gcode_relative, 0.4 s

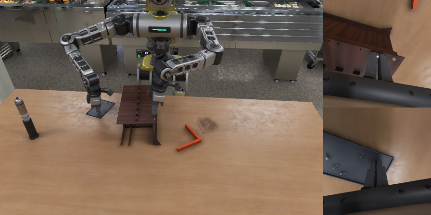R 379 -314 15, 0 0 -100, 96 27 0, 2. L 543 15 173, 3 -19 -98, 99 15 0, 6. Base. Camera 1437 143 888, -79 -8 -61, -9 100 -1

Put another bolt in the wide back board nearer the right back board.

T1 G91 G1 X0.0 Y0.0 Z0.0 A0.0 B0.0 C0.0 S0.0
T2 G91 G1 X0.3 Y0.0 Z-1.6 A0.0 B0.0 C0.0 S0.0
